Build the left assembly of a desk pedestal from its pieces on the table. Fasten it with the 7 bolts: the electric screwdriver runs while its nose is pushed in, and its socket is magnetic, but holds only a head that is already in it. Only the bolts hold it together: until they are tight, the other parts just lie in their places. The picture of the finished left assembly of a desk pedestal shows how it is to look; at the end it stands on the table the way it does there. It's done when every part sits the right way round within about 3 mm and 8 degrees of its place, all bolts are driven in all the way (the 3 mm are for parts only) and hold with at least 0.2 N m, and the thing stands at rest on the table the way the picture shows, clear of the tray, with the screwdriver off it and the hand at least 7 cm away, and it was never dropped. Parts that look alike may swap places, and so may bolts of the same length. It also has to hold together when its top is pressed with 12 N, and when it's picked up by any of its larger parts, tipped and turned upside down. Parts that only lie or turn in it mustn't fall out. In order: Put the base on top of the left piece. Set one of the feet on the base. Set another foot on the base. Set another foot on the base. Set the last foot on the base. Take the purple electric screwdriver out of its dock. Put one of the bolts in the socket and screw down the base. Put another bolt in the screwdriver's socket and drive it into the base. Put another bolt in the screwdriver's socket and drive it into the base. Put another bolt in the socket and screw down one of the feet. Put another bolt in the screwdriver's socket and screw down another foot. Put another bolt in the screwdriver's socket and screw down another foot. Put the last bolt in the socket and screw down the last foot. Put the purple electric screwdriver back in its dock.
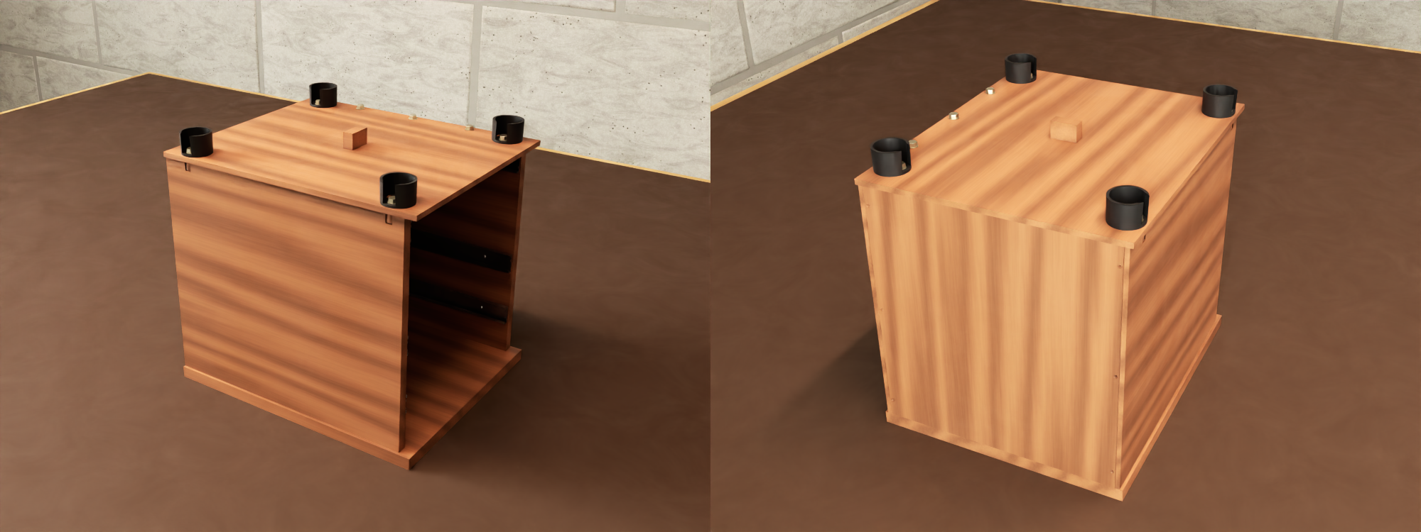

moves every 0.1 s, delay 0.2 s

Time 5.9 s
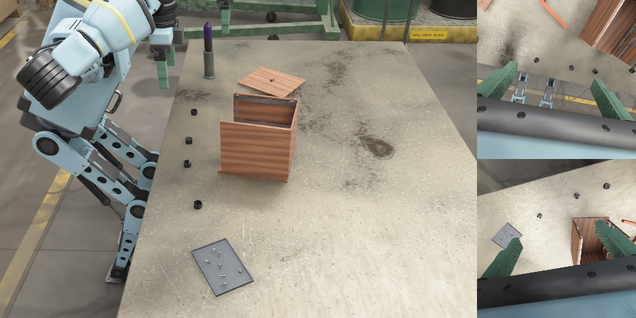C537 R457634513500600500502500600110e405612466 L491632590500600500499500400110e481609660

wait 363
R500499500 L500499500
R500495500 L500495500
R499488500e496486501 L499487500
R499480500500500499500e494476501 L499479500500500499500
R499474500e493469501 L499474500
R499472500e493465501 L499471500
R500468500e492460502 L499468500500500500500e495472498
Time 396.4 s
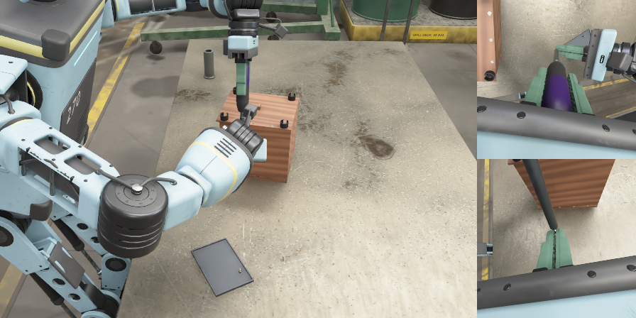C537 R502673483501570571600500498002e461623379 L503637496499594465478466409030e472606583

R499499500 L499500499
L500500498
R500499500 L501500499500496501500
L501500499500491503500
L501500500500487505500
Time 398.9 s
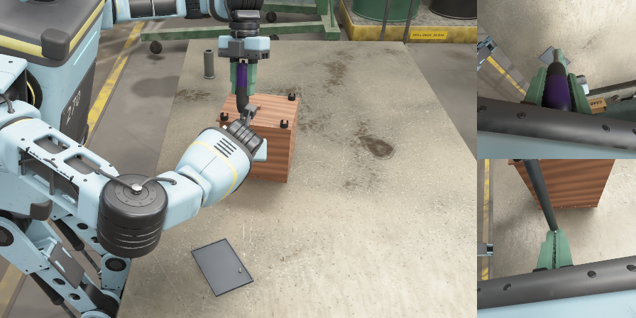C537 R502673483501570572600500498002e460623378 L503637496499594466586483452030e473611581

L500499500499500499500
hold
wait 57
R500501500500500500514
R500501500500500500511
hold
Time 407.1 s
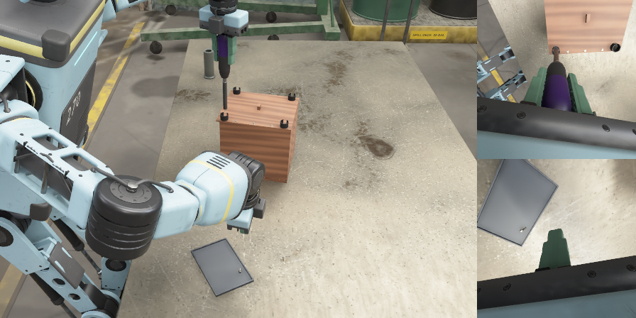C537 R504700445504598521520479596000e459620375 L491632528501600500587499452030e463594598

R501519478488476497500
R501522478491482499500e502502504
R500521485495490500500
R501515494498496499500
R499509498
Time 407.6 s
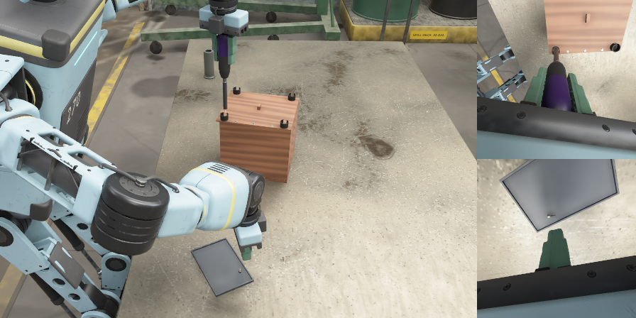C537 R505710433504600502476499597000e460620377 L491632528501600500587499452030e463594598

hold
R500500500
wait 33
L499501500
L498502500
L498505500
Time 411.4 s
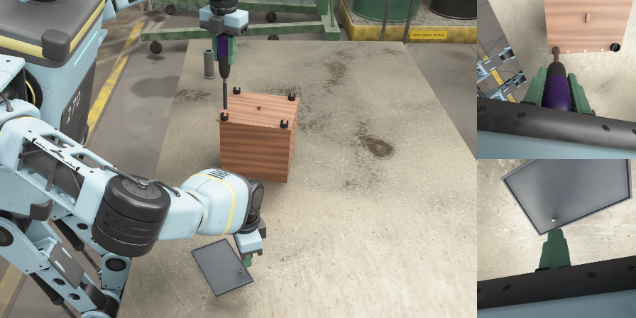C537 R505713433505600501474500597000e460622378 L491632528501600500587499452030e462594598

L499507500
L500507501
L501505501
hold
L501501500
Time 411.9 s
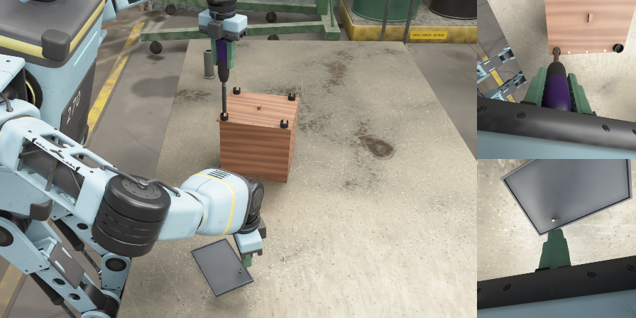C537 R505713433505600501474500597000e460622378 L491635528501600500587499452030e462596599

hold
L500500501
L499500501
L498500500
L498500499
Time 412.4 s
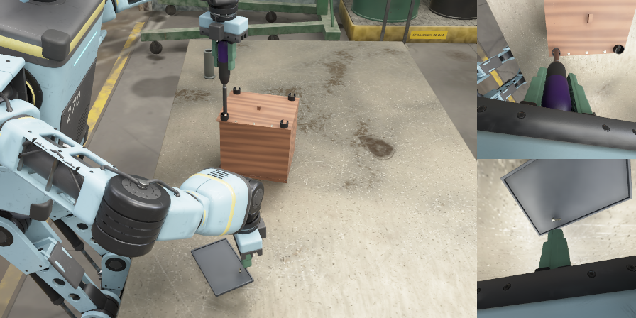C537 R505713433505600501474500597000e460622378 L491636529501600500587499452030e462596599

L500500498
hold
L502499499
L502499500
L501500502
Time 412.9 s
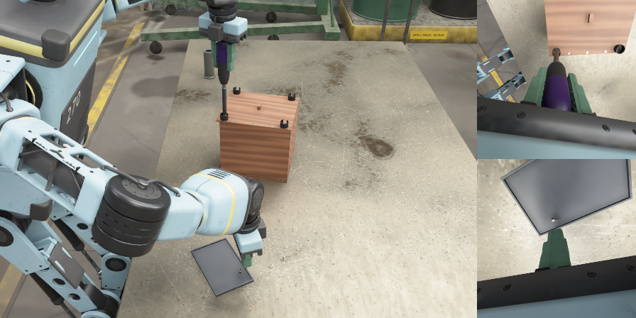C537 R505713433505600501474500597000e460622378 L491636528501600500587499452030e462597599

L499500502
L499500501
L499500500
L500500499
hold
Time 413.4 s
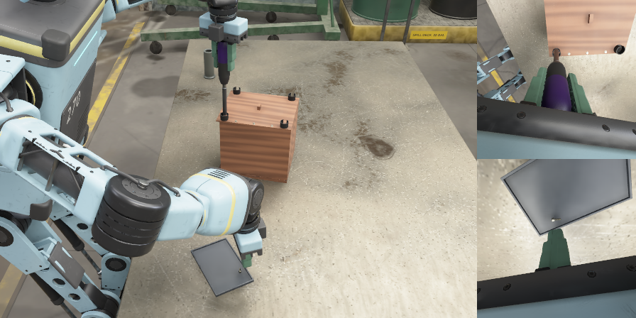C537 R505713433505600501474500597000e460622378 L491636529501600499587499451030e462597599

hold
hold
hold
Le508539492
hold
hold
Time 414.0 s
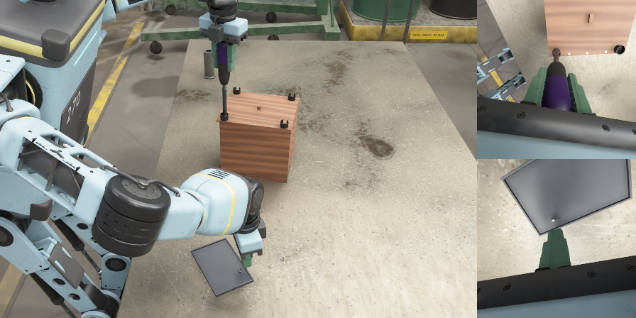C537 R505713433505600501474500597000e460622378 L491636529501600500587499451030e462597599

hold
hold
hold
L500500500
hold
